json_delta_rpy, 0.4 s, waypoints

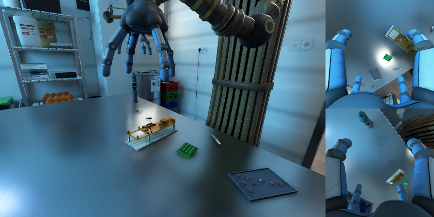R 477 -406 384, 0 0 -100, 0 100 0, 195, tips 0 -110 179, 109 0 179, 0 109 179, -109 0 179. L 714 111 308, 5 0 -100, -2 -100 0, 195, tips 0 110 179, 110 0 179, 0 -110 179, -110 0 179. Base. Camera 945 519 345, -57 -76 -32, -80 60 1

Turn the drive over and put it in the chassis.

{"right": {"position": {"x": -0.1, "y": -0.3, "z": 0.1}, "rotation": {"roll": -0.1, "pitch": 0.0, "yaw": 0.0}}, "left": {"position": {"x": 14.3, "y": 12.5, "z": 13.3}, "rotation": {"roll": -0.2, "pitch": -3.6, "yaw": -2.0}}, "base": {"forward": 0.0, "left": -0.1, "turn_left": 0.0}}
